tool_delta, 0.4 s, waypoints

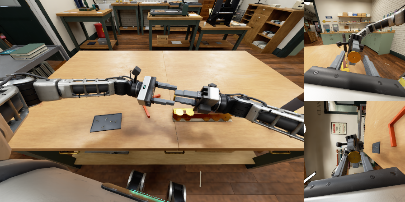R 96 271 268, -97 0 24, 6 96 25, 38. L 77 268 271, 97 0 -24, -23 26 -94, 56. Base. Head 14 48. Camera 475, 0 74 67, 100 0 0

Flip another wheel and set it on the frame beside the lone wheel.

R507518455476491481490 L486508385488454500500 B500500500 E499500
